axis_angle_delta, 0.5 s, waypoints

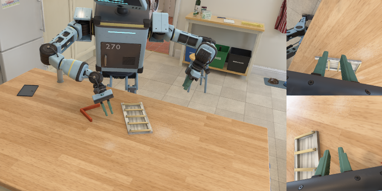R 556 -61 836, 50 37 -78, 18 -93 -33, 20. L 422 383 951, 0 -35 -94, 100 -3 1, 30. Base. Camera 1827 -47 1665, -87 11 -48, 8 99 8

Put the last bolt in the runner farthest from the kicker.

right position: -9.4 -13.8 0.0; rotation: 0.53 0.51 -0.68 32.9; gripper: 1.7
left position: 0.0 0.0 0.0; rotation: 0.99 -0.02 -0.12 0.1
base: 0.0 0.0 0.0
